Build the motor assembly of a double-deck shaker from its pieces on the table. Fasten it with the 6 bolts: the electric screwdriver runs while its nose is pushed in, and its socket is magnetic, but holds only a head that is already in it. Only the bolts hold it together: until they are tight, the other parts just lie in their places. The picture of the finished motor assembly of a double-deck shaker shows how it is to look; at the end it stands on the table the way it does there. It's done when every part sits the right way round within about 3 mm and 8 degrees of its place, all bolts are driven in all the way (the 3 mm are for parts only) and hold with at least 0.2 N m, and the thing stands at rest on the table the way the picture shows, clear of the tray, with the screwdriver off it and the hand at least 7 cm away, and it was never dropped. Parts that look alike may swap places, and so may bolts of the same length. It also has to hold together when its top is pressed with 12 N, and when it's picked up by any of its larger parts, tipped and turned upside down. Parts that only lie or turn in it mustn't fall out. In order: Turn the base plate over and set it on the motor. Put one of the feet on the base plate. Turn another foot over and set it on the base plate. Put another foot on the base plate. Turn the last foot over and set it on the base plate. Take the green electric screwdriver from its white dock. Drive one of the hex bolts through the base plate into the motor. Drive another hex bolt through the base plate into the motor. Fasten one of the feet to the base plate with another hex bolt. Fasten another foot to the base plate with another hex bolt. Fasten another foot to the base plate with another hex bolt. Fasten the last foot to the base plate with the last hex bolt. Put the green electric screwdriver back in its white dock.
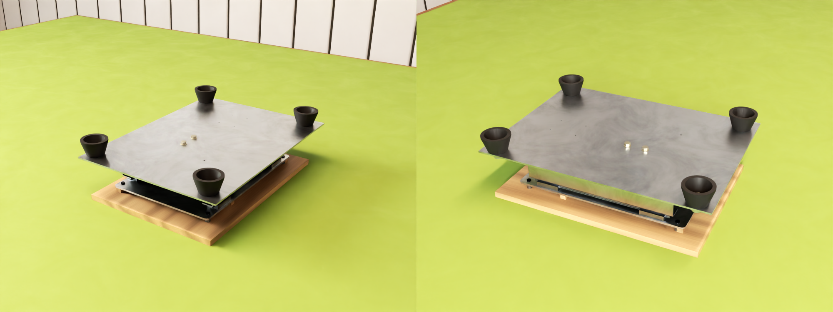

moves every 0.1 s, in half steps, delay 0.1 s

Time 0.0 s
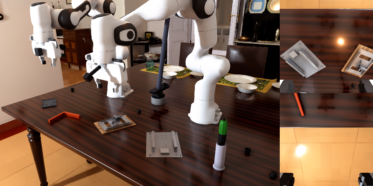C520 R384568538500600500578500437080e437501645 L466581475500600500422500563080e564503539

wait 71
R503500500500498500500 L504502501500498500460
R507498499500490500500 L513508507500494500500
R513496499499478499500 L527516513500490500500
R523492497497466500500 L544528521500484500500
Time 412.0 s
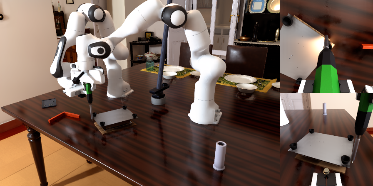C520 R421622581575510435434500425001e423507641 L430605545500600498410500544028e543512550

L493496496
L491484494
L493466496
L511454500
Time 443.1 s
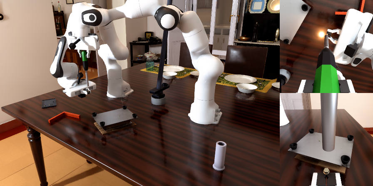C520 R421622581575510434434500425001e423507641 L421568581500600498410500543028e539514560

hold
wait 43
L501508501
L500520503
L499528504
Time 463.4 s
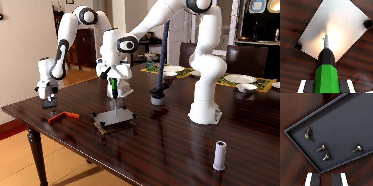C520 R343650626500600500516500599014e412511645 L465600548500600498410501544028e573497558

hold
L500500500
L500500500
hold
L500500500
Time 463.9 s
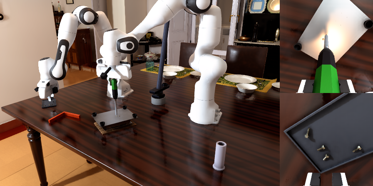C520 R343650626500600500516500599014e412511645 L465601548500600498410501544028e572498558

L499500499
L499502499
L500504500
L500504500
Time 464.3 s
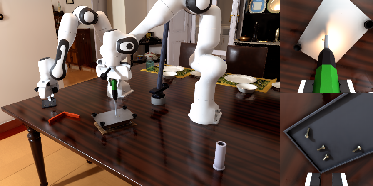C520 R343650626500600500516500599014e412511645 L465601548500600498410501544028e572498558

L500502500
L500500500
hold
hold
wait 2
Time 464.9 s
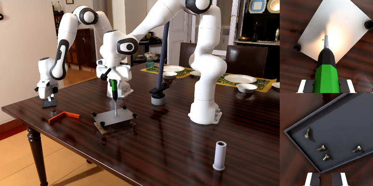C520 R343650626500600500516500599014e412511645 L465602548500600498410501544028e572498558

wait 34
R500500500500502500503
R501504499500508500500 L500502500
R504510499500516500500 L500504500
R504516499500528500495 L500506500
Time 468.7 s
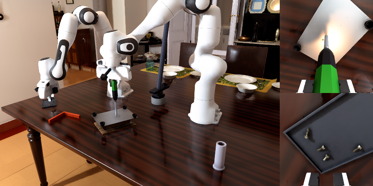C520 R343651626500600500520500598017e412511645 L465603548500600498410501544028e571498558

R504520499500536500500 L500506500
R504524499500530500500 L500510500
R503524500500520500500 L501512501
R500522500500510500500
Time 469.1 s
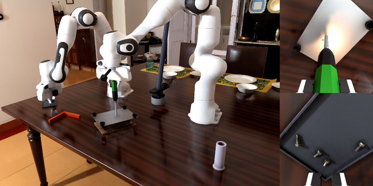C520 R344655626500600500541500591012e411513642 L465603548500600498410501544028e571498557

R500518500
R500514500
R500510500500500500500 L500508500
R499506499
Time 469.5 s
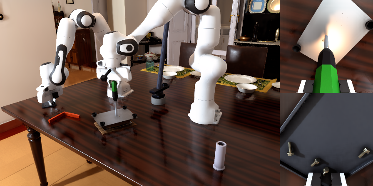C520 R344659626500600500543500590012e408516640 L465604548500600497410501544028e571498557

R499504499
hold
R500502500 L501508499
hold
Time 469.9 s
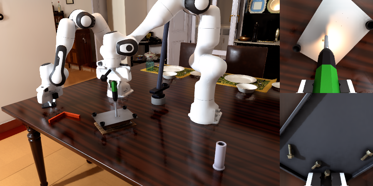C520 R344659625500600500543500590012e408516640 L465604548500600497410501544028e571498557

R501502501500500500488
L500508500
R500500500
hold
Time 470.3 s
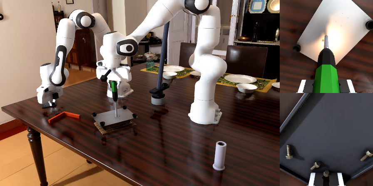C520 R344659625500600500543500590006e407516640 L465604548500600498410501544028e570498557

L501508501
hold
hold
R500498500500494500500 L500508500
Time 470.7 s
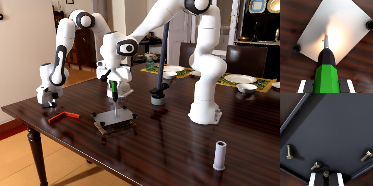C520 R344659625500600500543500590006e407516640 L465604548500600497410501544028e570498557

R499496501500484500500
R497496503500474500500
R497498503500468500500
R497500503499464499500e496500507 L500510500
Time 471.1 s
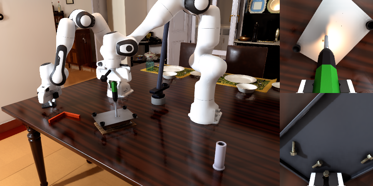C520 R344659626500600500530500595006e407516641 L465604548500600498410501544028e570498557

R496500501499462499500
R497500503500462500500
R497500503500464500500
R497500503500464500500
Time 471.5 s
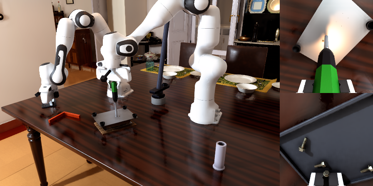C520 R343659626500600500502500600006e406516643 L465604548500600498410501544028e570498557

R496498504500464500500
R497498503500470500500
R499500501500480500500
R500502500500490500500
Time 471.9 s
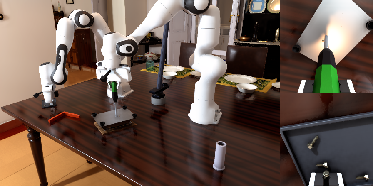C520 R343659627500600500478500598006e405516645 L465604548500600498410501544028e570498557

R499504501 L500510500
hold
R500502500 L501508501
hold
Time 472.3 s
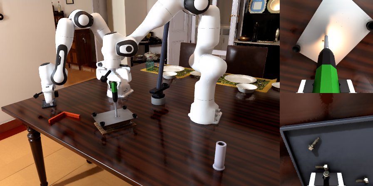C520 R342659627500600500476500597006e404516646 L465605548500600498410501543028e570498557

R501502499500498500514
R500502500500498500506
R500500500
hold
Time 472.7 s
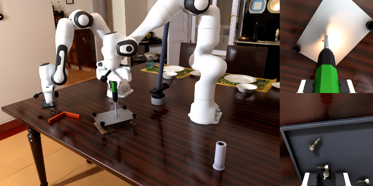C520 R342659627500600500475500597020e404516646 L465605548500600497410501544028e570498557

hold
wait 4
R500500500500504500500
R503500500500506500500
R503500500500508500500
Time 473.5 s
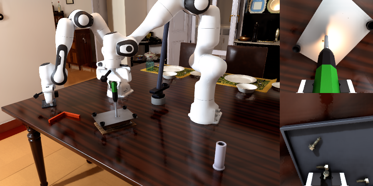C520 R342659627500600500476500597012e404516646 L465605548500600497410501544028e570498557

R501500499500508500500
R500500500500508500500
R501500501500508500500
R501500501500508500500
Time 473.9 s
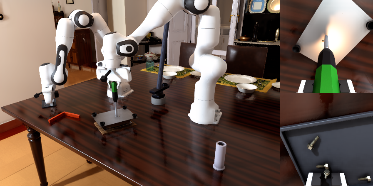C520 R343659627500600500482500598012e405516645 L465605548500600497410501544028e570498557

R501500499500508500500
R501500499500510500500
R503500500500510500500
R503500500500508500500
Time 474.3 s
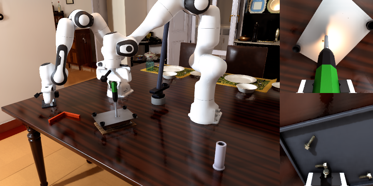C520 R343659627500600500488500599012e405516645 L465605548500600497410501544028e570498557

R501500499500508500500
R501500499500508500500
R503500500500506500500
hold
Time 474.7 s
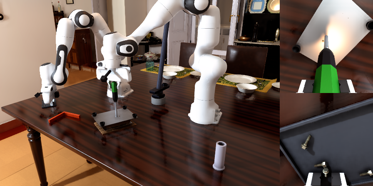C520 R344659627500600500495500600012e405516644 L465605548500600497410501544028e570498557

hold
hold
R500500500500500500495
hold
hold
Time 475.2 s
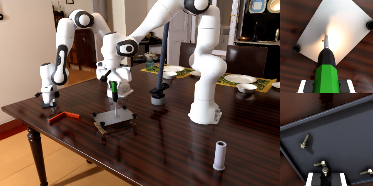C520 R344659627500600500496500600006e405516644 L465605548500600497410501544028e570498557

hold
hold
R497500500
hold
R494502500
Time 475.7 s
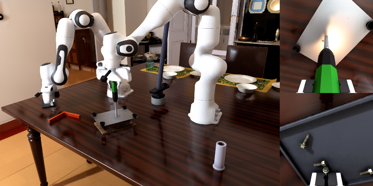C520 R344659627500600500496500600004e405516644 L465605548500600497410501544028e570498557

hold
hold
R500500500500500500495
hold
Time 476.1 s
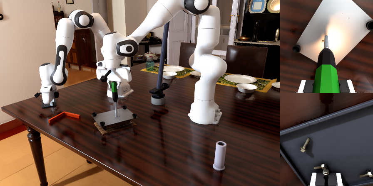C520 R343660627500600500496500600004e405516644 L465605548500600497410501544028e570498557

hold
hold
hold
hold
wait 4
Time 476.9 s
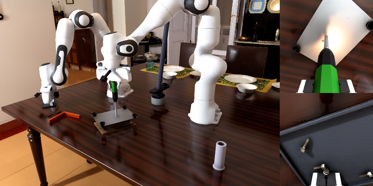C520 R343660627500600500496500600001e405516644 L465605548500600497410501544028e570498557

hold
hold
hold
hold
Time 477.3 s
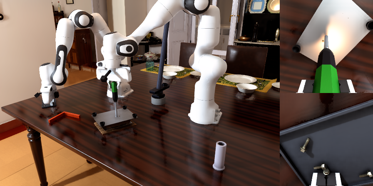C520 R343660627500600500496500600001e405516644 L465605548500600497410501544028e570498557

hold
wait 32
R500498500 L500504500
R500484500 L501482499
R500468500500502500500 L500456500
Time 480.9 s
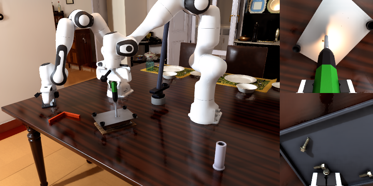C520 R343659627500600500496500600001e405516644 L465604548500600498410501544028e570498557

R504446499500508497500 L489428506
R513438499501518493500 L472412514
R524448499501534487500 L449420528503500500500
R535470501503546483500 L429438540
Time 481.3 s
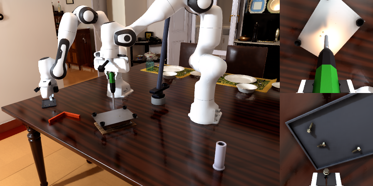C520 R345648626503600500505500600001e412510647 L461589550499600498410500544028e574497559

R541484501503552480500 L418452546503500500500
R542484497503554480500 L415452548
R542484497504554479500 L420454553
R541482496504554479500 L421456557501500501500
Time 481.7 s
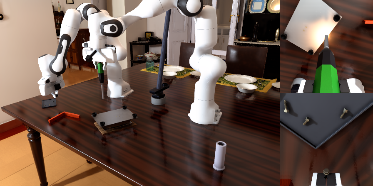C520 R353644626516599498543495590001e417506650 L444579559500600499410500543028e564500557

R542482494506552477500 L424462562
R542482491508552477500 L428466567499500501500
R544482490508552477500 L437470564
R544482490510552476500 L445474558
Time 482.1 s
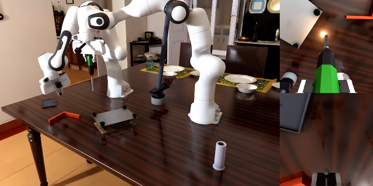C520 R362640625530595494572482567001e421504653 L429571572500600499410500543028e549507557

R542484489510550476500 L459480544499502501500
R542484486511550475500 L472486531
R544484484513550473500 L486492514499500501500
R542482483513548473500 L496498504
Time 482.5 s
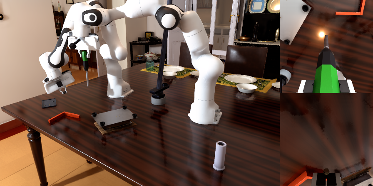C520 R371637622542590488587463533001e424502655 L421567581499600498410500544028e540514559

R542484483514548472500
R541484481515548473500
R542486480517546472500
R541484479517544472500
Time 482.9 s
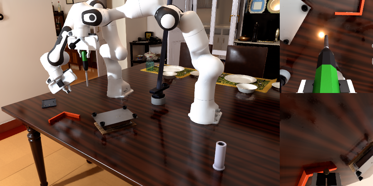C520 R380633619553582480583445496001e426501656 L421567581499600498410500544028e539514559

R541486479517544469500
R540486477518544467500
R538486476520542466500
R538486476520540466500
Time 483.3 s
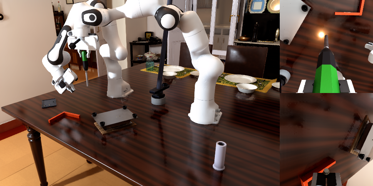C520 R389630614563572471562431463001e427500657 L421567581499600498410500544028e539514559

R537488474520540466500
R535488473521540465500
R534488472521538462500
R534488472521536462500
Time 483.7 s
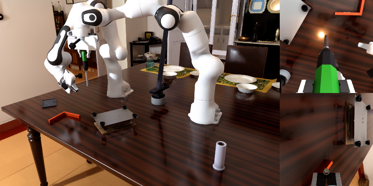C520 R397628608570560462528427437001e427501656 L421567581499600498410500544028e539514559

R532490473523534460500
R528488472523532460500
R527488470523530458500
R527488470523530458500e491508477
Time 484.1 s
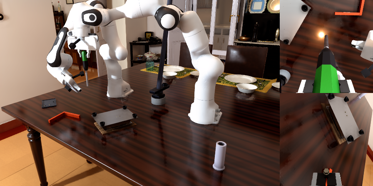C520 R403625602575546453490437423001e426502654 L421567581499600498410500544028e539514559

R525490472524528456500
R523490472524526456500
R521492470522524455500
R518490470522522452500
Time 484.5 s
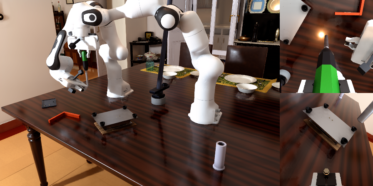C520 R408623596577531444457461419001e424503650 L421567581499600498410500544028e539514559

R518490470522520452500
R520492469521518453500
R534496460517514463500
R547502453511510475500
